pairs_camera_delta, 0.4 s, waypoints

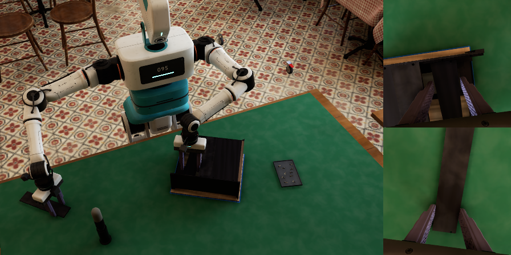R -576 345 1624, 1 70 71, 37 -66 65, 52. L -5 175 1659, 1 75 66, -99 -10 13, 59. Base. Camera 2160, -2 -70 -71

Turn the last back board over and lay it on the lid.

R: position x=+0 y=+1 z=+2 rotation rx=+0.0 ry=+0.0 rz=+0.0 grip=-10 | L: position x=+1 y=+5 z=+4 | base forward=+0 left=+0 turn_left=+0.0
